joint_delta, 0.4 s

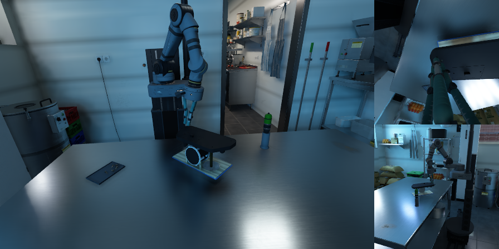R joints -11 -29 29 135 -22 32 -121, 396 138 165, -8 -21 -97, 24 94 -22, 12. Torso joints 818. Base. Camera 1293 115 512, -93 2 -37, 4 100 -5

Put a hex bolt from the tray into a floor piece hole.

R386420601463252682603495
